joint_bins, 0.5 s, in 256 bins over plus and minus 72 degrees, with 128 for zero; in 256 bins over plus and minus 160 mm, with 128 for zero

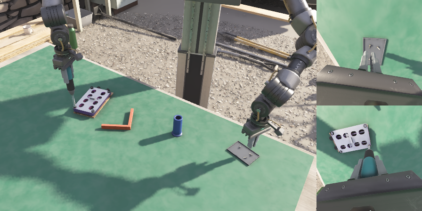R joints 82 62 -121 93 -53 -5 -148, 431 -501 199, 0 -1 -100, 100 -4 0, 33. L joints 50 35 -84 68 -60 -23 -19, 482 321 60, 0 0 -100, 70 -71 -1, 8. Torso joints 945. Base. Camera 1385 147 926, -76 -19 -63, -25 97 2

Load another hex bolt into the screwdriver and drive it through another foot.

136 132 130 136 118 128 131 0 128 128 128 128 128 128 128 21 128 128 128 128
